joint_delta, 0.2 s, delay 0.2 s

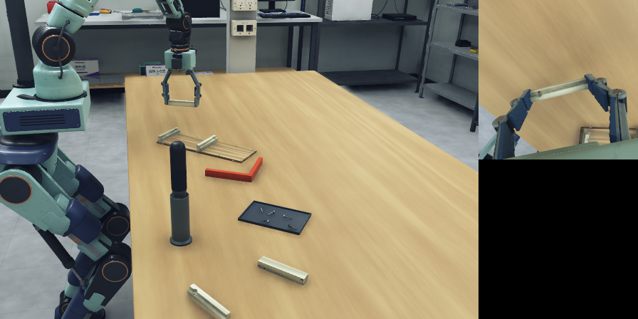R joints -13 32 22 114 -19 37 -18, 410 232 829, 0 1 -100, 91 -42 0, 100. Torso joints 305. Base. Camera 236 -1452 1330, 21 89 -40, 98 -22 2

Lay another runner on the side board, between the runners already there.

R525449419567576469681490 B500500500
